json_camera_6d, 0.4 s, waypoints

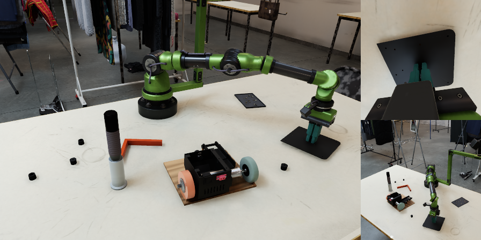R 471 65 997, -1 87 49, 70 35 -62, 7. Camera 557, 2 -87 -49
{"arm": {"position": [0.471, 0.065, 0.997], "rotation": [0.710, -0.336, 0.618, 0.704, 0.351, -0.618], "gripper": 0.007}}

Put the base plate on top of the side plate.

{"arm": {"position": [0.468, 0.053, 0.987], "rotation": [0.736, -0.320, 0.597, 0.677, 0.369, -0.637], "gripper": 0.000}}
